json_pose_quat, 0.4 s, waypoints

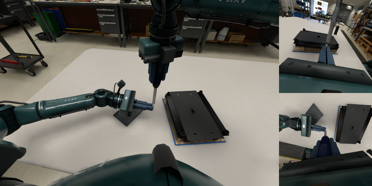R 415 10 1027, 0 0 -100, 49 -87 0, 29. L 416 21 869, 6 -99 -15, -100 -6 0, 2. Base. Head 10 45. Camera 110 14 1255, 70 12 -71, 17 -98 0
{"right": {"position": [0.415, 0.010, 1.027], "rotation": [0.001, 0.967, 0.256, 0.001], "gripper": 0.029}, "left": {"position": [0.416, 0.021, 0.869], "rotation": [0.448, 0.552, -0.521, 0.473], "gripper": 0.002}, "base": [0.000, 0.000, 0.000], "head": [0.174, 0.785]}

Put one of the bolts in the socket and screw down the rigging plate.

{"right": {"position": [0.415, 0.011, 1.015], "rotation": [0.001, 0.967, 0.256, 0.002], "gripper": 0.000}, "left": {"position": [0.415, 0.021, 0.869], "gripper": 0.000}}
